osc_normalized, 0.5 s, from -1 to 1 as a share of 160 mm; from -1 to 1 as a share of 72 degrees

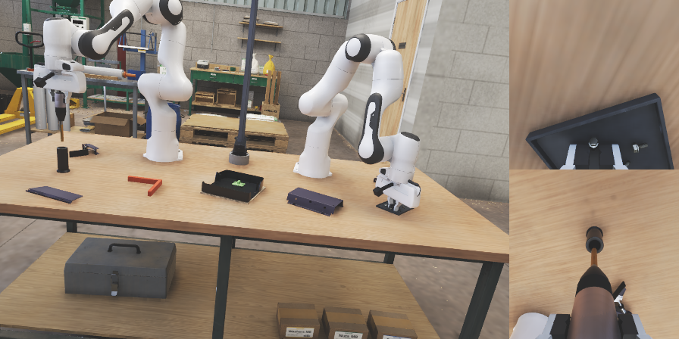R 372 -676 284, 0 0 -100, -22 -97 0, 37. L 432 622 15, 0 0 -100, -92 -39 0, 8. Camera 1781 46 527, -95 2 -30, -1 99 10

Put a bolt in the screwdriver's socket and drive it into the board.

[0.000, 0.000, 0.000, 0.000, 0.000, 0.000, 0.32, 0.002, 0.003, 0.000, 0.000, 0.000, 0.000, 0.89]
